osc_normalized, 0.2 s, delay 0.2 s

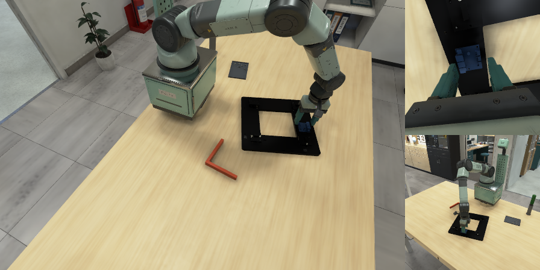R 524 77 48, -1 0 -100, -95 -32 1, 56. Camera 394 -654 743, -26 55 -79, 91 42 -1

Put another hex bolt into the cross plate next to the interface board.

[-0.203, 0.164, 0.069, 0.000, -0.005, -0.082, 0.66]
